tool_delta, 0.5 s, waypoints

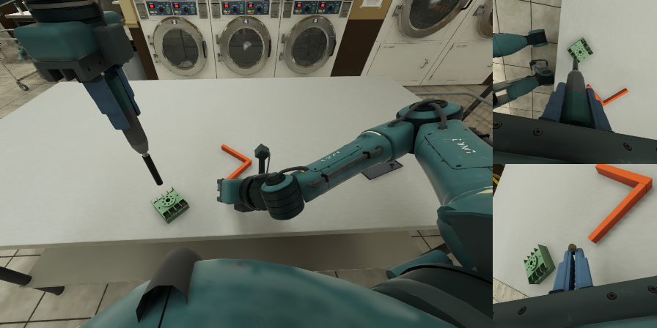R -59 388 296, -57 60 56, 82 43 38, 4. L -190 156 260, 2 100 0, 2 0 100, 28. Base. Head -17 46. Camera 455, 0 72 70, 100 0 0

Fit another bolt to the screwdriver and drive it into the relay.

R471430522507511445497 L500500500500500500472 B500500500
